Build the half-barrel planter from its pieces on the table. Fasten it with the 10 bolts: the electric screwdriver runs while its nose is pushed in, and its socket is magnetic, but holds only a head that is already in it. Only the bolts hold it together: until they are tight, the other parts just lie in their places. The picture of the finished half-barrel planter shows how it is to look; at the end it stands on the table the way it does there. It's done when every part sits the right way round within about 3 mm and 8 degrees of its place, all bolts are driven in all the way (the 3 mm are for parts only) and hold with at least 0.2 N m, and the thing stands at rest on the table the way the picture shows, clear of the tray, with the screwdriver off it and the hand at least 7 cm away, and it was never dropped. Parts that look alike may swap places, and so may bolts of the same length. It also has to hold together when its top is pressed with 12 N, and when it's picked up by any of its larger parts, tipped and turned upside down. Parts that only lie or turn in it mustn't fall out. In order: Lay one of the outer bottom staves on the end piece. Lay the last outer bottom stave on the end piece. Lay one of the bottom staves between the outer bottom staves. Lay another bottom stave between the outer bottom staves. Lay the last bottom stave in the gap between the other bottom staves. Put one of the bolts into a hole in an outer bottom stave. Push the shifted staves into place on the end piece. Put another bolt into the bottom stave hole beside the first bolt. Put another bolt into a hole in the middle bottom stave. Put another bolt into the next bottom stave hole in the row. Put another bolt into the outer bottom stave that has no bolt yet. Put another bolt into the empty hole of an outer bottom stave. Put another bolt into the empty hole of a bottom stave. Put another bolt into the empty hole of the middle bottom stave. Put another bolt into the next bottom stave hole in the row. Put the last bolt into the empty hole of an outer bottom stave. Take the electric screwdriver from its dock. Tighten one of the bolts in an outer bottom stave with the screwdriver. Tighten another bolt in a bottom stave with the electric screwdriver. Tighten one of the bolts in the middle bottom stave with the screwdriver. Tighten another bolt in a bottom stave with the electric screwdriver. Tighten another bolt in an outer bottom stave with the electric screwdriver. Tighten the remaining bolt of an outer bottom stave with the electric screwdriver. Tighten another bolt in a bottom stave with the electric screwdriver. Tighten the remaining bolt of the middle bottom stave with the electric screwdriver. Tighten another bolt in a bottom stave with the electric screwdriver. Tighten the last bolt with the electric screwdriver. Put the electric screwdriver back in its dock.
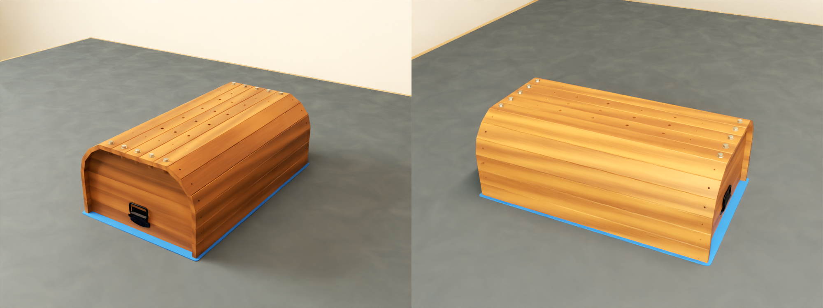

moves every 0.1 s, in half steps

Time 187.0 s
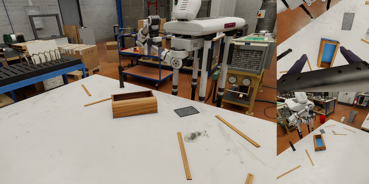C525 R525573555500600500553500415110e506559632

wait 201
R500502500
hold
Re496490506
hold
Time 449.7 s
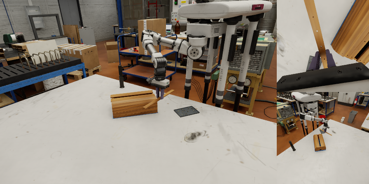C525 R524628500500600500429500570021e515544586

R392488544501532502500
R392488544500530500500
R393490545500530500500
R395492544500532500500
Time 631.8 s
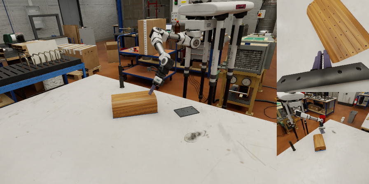C525 R508625513446583489510520597006e533542602

R377480522510484544500e489512519
R378484519511486546500
R380490518512486543500
R388500517514488542500
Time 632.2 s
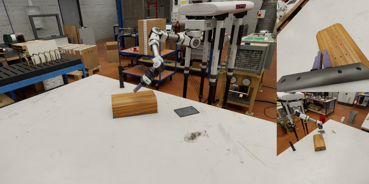C525 R483622517424564488495513599006e531544605

R397510517512490539500
R415518512509490533500
R434526510508494525500
R456528506506496517500
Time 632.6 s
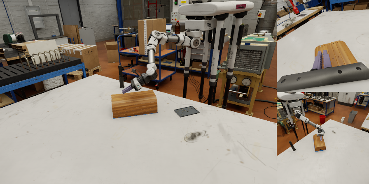C525 R464624520412545487487503599006e530550603

R475528503503498512500
R486518503
R492512502502500504500
R494506501
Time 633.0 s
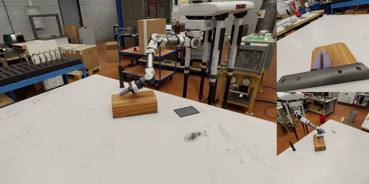C525 R460628520410541487485500599006e530555601

hold
R500502500
hold
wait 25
R498500501
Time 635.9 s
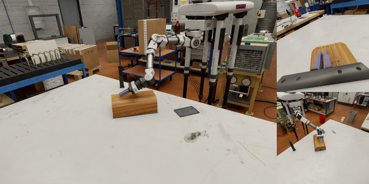C525 R460629520409540487485499599006e530555601

R486500498
R471500496
R460500495
R453500494500498500500e502512490
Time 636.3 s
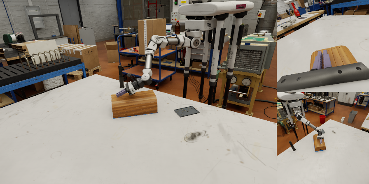C525 R454629520409540487486499599006e530557600

R455500495
R464502495
R477504498
R486504498
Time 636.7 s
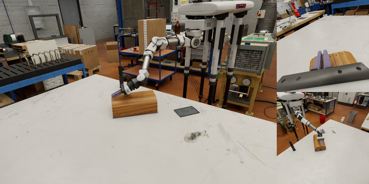C525 R447629519410540487485499599006e531560598

R495504498
R499504498
R500502500
hold
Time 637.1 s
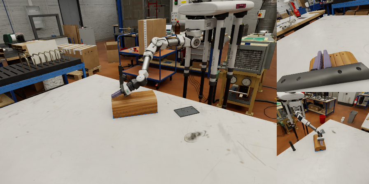C525 R447630519410540486485499599006e531561598

hold
R500500500
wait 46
R500500500499500498500
R500502500
R500500500501500497500
hold
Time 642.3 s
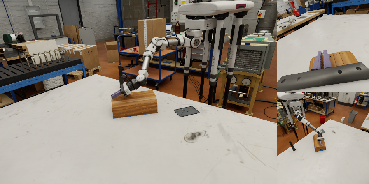C525 R447631519410542486485500599006e531561598

hold
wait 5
R500502500
R500504500
R500506500
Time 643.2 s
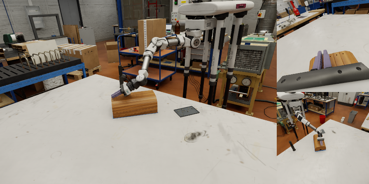C525 R447631519410542487485499599006e531561598

R500506500
R500506500
R500506500
hold
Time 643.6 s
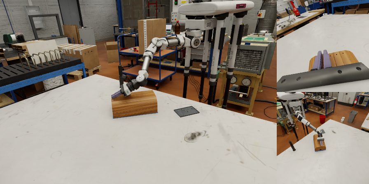C525 R447631519410542487485499599006e531562598

hold
hold
R500500500
hold
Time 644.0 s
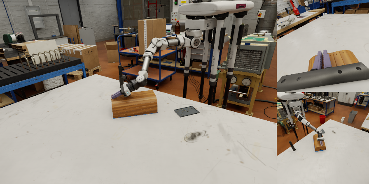C525 R447632519410542487485499599006e531562598

hold
hold
hold
hold
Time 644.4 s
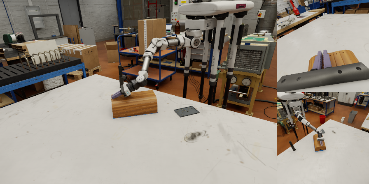C525 R447632519410542487485499599006e531562598

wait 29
R500500500500500500515
R500500500500500500506
hold
hold
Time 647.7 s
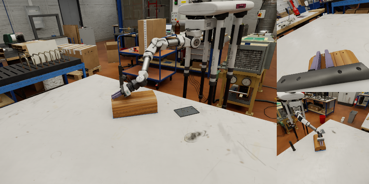C525 R447632519410542487485499599013e531562598

hold
R504492500
R509478500
R516466501506498499500
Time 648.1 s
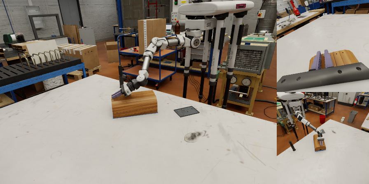C525 R448630519410542486485499599012e531561599

R522466500514492497500
R532468498526486494500
R543468497537482493500e499460516
R555472493544476494500
